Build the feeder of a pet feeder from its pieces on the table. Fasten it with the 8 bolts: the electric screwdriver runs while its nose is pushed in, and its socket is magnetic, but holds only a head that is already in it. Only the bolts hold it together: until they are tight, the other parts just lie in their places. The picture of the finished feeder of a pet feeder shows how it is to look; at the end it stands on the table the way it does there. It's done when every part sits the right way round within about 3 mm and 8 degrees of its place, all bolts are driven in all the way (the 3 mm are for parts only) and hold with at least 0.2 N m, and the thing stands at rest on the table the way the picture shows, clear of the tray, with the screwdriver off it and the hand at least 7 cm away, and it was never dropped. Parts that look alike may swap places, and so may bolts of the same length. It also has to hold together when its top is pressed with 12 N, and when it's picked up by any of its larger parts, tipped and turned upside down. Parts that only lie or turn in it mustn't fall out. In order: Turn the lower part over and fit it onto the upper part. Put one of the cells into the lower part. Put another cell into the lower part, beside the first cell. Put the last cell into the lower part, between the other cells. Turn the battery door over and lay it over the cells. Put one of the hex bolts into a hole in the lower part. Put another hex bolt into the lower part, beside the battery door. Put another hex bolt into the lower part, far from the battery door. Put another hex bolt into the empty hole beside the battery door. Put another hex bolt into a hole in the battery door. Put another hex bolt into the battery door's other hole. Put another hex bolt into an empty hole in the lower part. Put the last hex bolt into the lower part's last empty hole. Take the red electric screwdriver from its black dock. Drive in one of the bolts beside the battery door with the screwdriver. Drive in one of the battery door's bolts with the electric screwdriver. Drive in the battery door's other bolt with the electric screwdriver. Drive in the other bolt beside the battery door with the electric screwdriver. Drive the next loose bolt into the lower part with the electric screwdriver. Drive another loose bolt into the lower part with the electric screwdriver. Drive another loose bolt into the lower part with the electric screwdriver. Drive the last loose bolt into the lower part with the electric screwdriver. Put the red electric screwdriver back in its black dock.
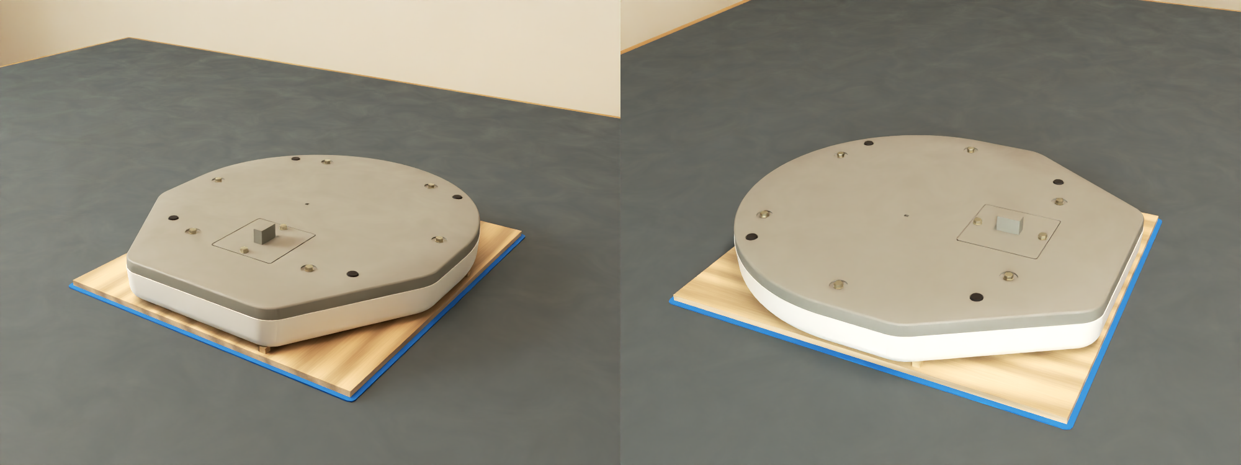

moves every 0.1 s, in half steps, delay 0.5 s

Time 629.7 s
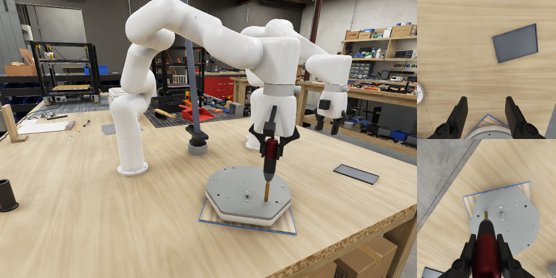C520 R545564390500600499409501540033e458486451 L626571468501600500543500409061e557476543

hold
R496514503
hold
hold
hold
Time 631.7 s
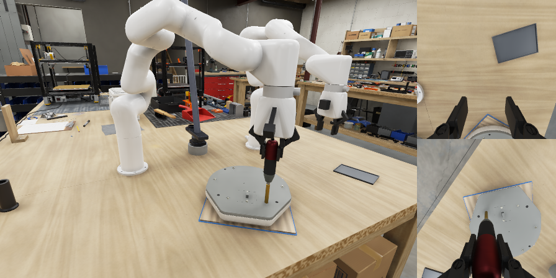C520 R545565390501600499409501540033e458485451 L626571468501600500543500409061e557476543

hold
hold
hold
hold
hold
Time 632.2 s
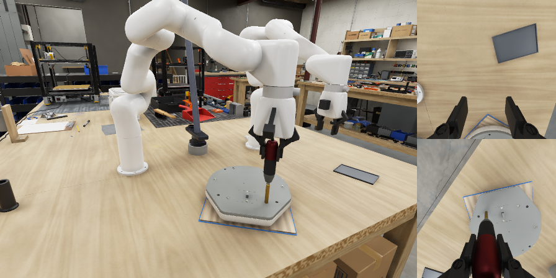C520 R545565389501600499409501540033e458485451 L626571468501600500543500409061e557476543

hold
hold
hold
hold
hold
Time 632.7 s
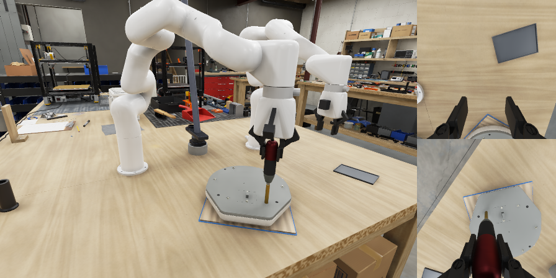C520 R545565389501600499409501540033e458485451 L626571468501600500543500409061e557476543

R494514503
hold
hold
R496514503
hold
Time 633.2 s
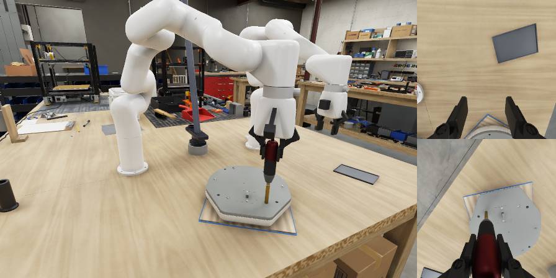C520 R545565389501600499408501540033e458485451 L626571468501600500543500409061e557476543

hold
hold
hold
hold
hold
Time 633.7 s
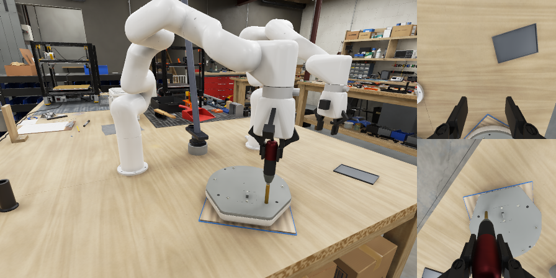C520 R545565390501600499409501540033e458485451 L626571468501600500543500409061e557476543

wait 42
R496510503
R496508503
R497504501
R500502500
R500496500
R500490500
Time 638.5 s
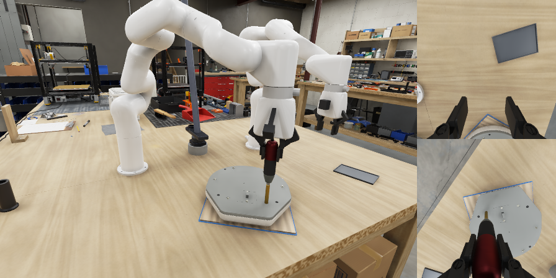C520 R545565390501600499409501541033e458485451 L626571468501600500543500409061e557476543

R500480500
R506468505
R513464514
R527476530
R541480546
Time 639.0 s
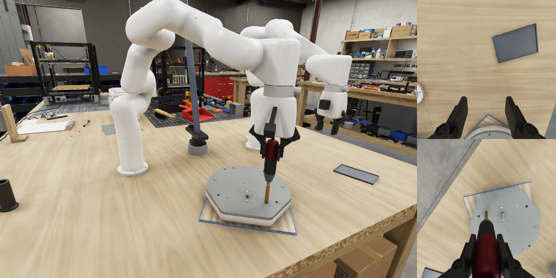C520 R545564389500600499409501541033e459486450 L626571468501600500543500409061e557476543

R554486560
R559490567
R557494564
R553494555
R539492538500500500500
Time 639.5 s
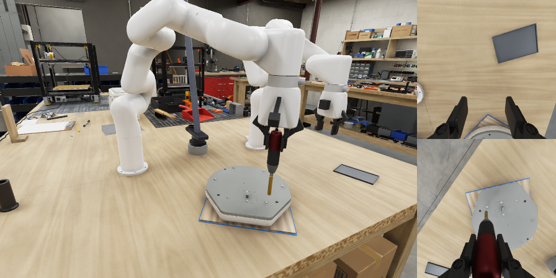C520 R549558393500600499409500541033e459486451 L626571468501600500543500409061e557476543

R525494526
R512496515
R504496505
hold
hold
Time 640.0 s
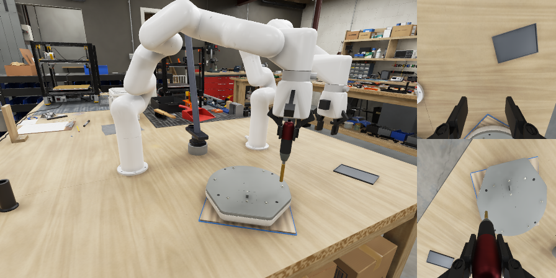C520 R563556409499600499409500541033e466490454 L626571468501600500543500409061e557476543

R500498500
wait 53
R500502500
R498508499
R498518499
R498524499
R498524499
R498520499
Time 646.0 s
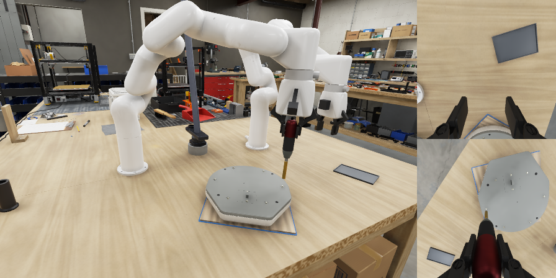C520 R565556412499600499409500540033e468491454 L626571468501600500543500409061e557476543

R501512498
R500508500
R498506499
R497506501
R497506501
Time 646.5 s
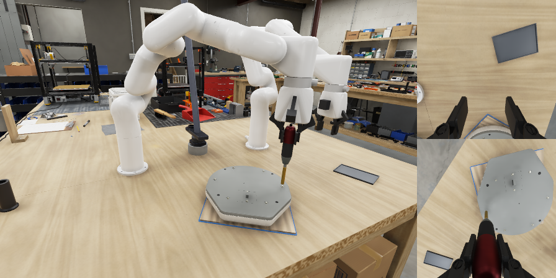C520 R565561411499600499409499540033e468491454 L626571468501600500543500409061e557476543

R496510500
R495514502
R495514502501500503500
hold
R496514503
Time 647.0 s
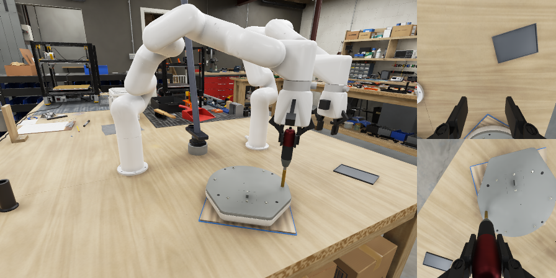C520 R565563411500600499409500540033e468491454 L626571468501600500543500409061e557476543

hold
hold
hold
hold
hold
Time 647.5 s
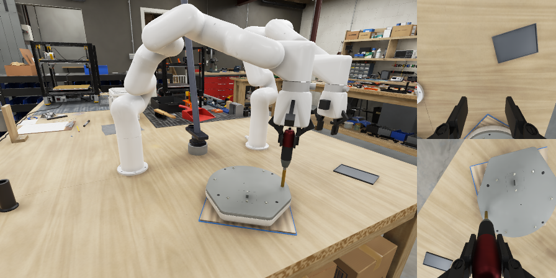C520 R565564411500600499409501540033e467491454 L626571468501600500543500409061e557476543

R495514502
hold
R496514503
R496514503
hold
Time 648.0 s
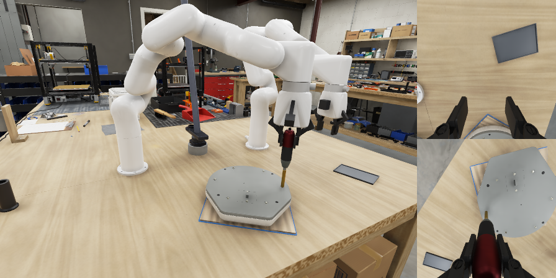C520 R565564411500600499409501540033e467491454 L626571468501600500543500409061e557476543

hold
hold
R495514502
hold
hold
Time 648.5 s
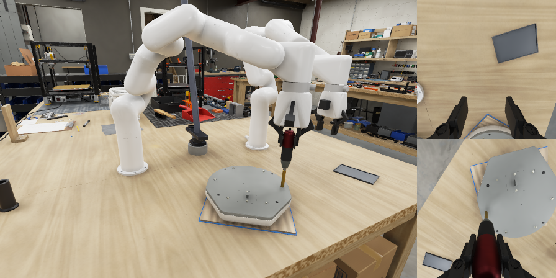C520 R565564411500600499409501540033e467491454 L626571468501600500543500409061e557476543

hold
R495516502
hold
hold
hold
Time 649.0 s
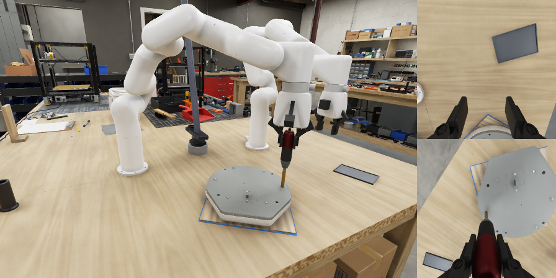C520 R565564411501600499409501540033e467490454 L626571468501600500543500409061e557476543

hold
hold
hold
R495516502
hold
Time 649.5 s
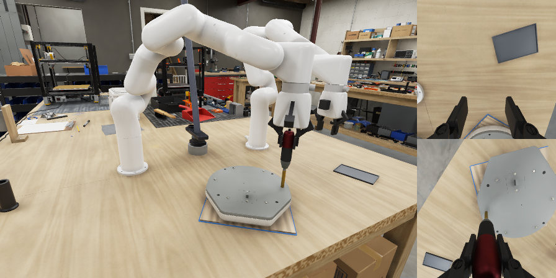C520 R565565411501600499409501540033e467490454 L626571468501600500543500409061e557476543

hold
R495516502
hold
hold
hold
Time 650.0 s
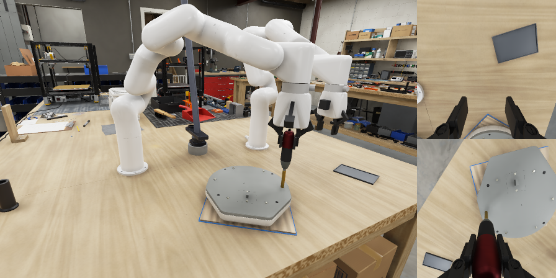C520 R565565411501600499409501540033e467490454 L626571468501600500543500409061e557476543

hold
hold
hold
hold
hold
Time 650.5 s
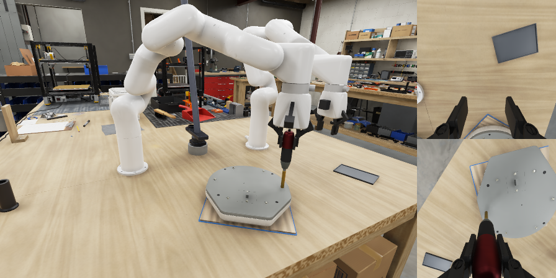C520 R565565411501600499409501540033e467490454 L626571468501600500543500409061e557476543

hold
hold
hold
hold
hold
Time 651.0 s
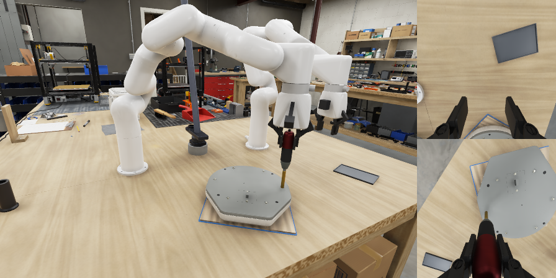C520 R565565411501600499408501540033e467490454 L626571468501600500543500409061e557476543

hold
hold
hold
hold
hold
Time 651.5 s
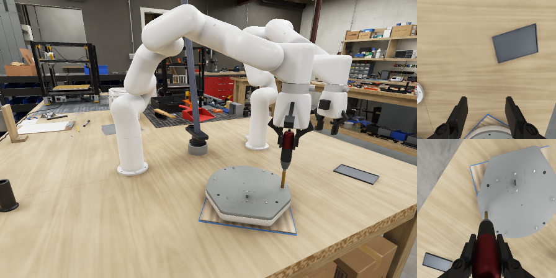C520 R565565411501600499409501540033e467490454 L626571468501600500543500409061e557476543

hold
hold
R495512502
R496510500
R497508501
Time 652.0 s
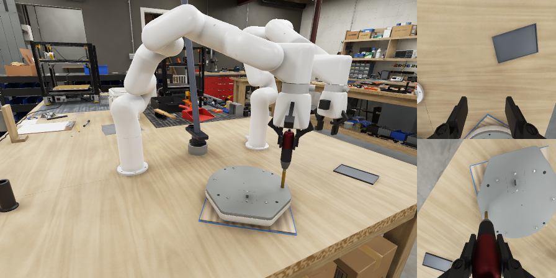C520 R565565411501600499409501540033e467490454 L626571468501600500543500409061e557476543

R498504499
R500498500
R502492501
R502484501e506504505
R499472506
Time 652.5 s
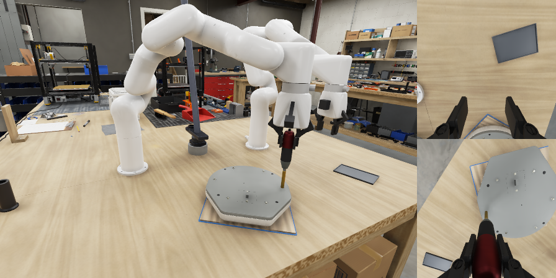C520 R565565411500600499408501540033e467491454 L626571468501600500543500409061e557476543

R496462516
R490468531
R486478549
R480484568
R478486581
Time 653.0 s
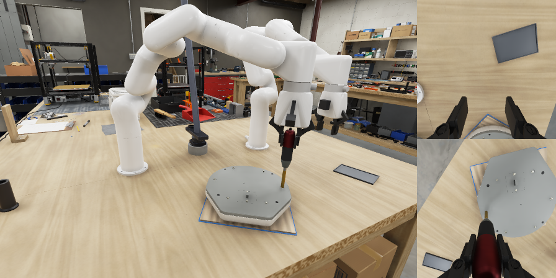C520 R565563411499600499409500540033e468491455 L626571468501600500543500409061e557476543

R478488581
R476490576
R481494558
R484496539
R491496522
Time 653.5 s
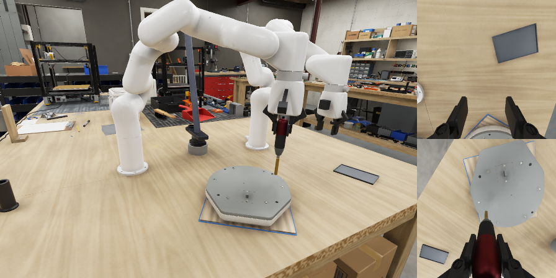C520 R561557423499600499408499540033e463487458 L626571468501600500543500409061e557476543

R497496510
hold
hold
hold
hold
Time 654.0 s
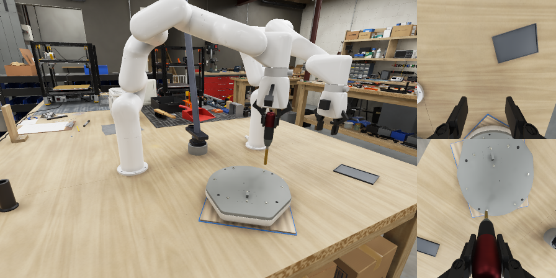C520 R556556439499600499409499540033e454482462 L626571468501600500543500409061e557476543

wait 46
R500502500
R498508499
R498516499
R499524497
R501526498
R499524497
R502514501
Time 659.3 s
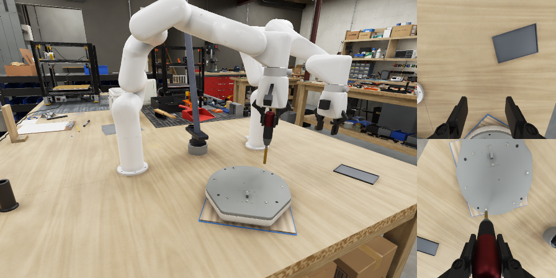C520 R556556439499600499409499540033e453481463 L626571468501600500543500409061e557476543

R500506500
R497506501
R497506501
R496510500
R496514500
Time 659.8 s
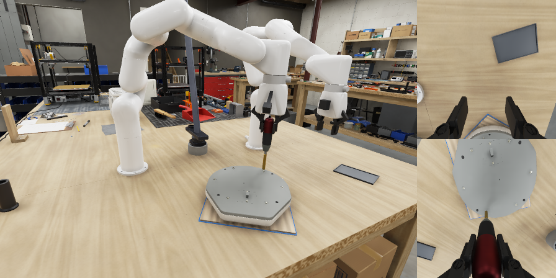C520 R556562439499600499409499540033e454482463 L626571468501600500543500409061e557476543

R495514502
R495514502499500502500
R495512502
hold
hold
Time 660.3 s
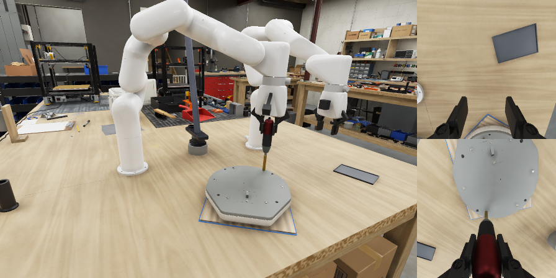C520 R556563439499600499409500540033e454482462 L626571468501600500543500409061e557476543

hold
R496512500
hold
R496512500
R496512500
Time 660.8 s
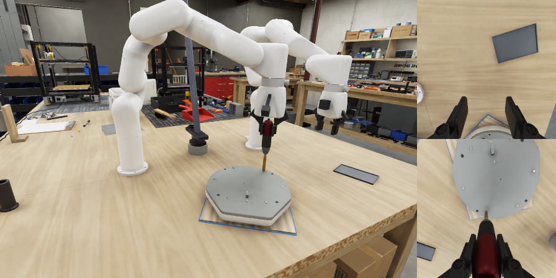C520 R555564439500600499408501540033e453481463 L626571468501600500543500409061e557476543

hold
hold
R496512500
hold
R496512500
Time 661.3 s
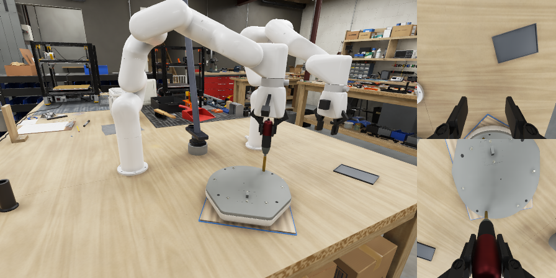C520 R555564439500600499408501540033e453481463 L626571468501600500543500409061e557476543

hold
hold
R496512500
hold
R496514500
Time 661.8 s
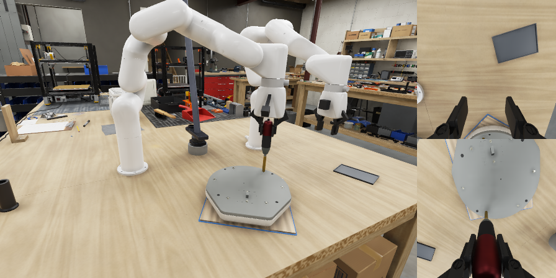C520 R555564439500600499408501540033e453481463 L626571468501600500543500409061e557476543

hold
hold
hold
hold
hold
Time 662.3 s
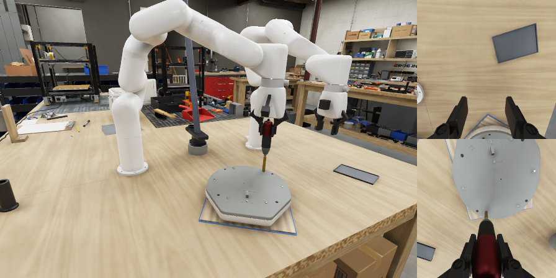C520 R555564439500600499408501540033e453481463 L626571468501600500543500409061e557476543

R495514502
hold
R496514500
hold
hold
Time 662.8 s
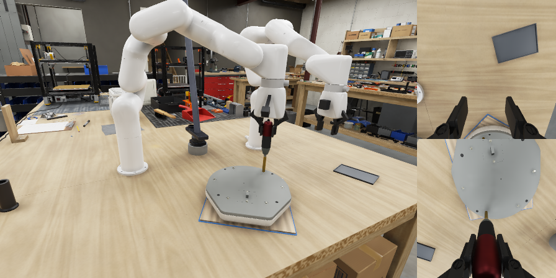C520 R555565439500600499408501540033e453481463 L626571468501600500543500409061e557476543

hold
R495514502
hold
R494514499
hold
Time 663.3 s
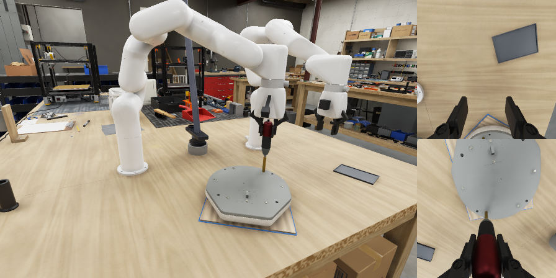C520 R555565439500600499408501540033e453481463 L626571468501600500543500409061e557476543

hold
hold
hold
hold
hold
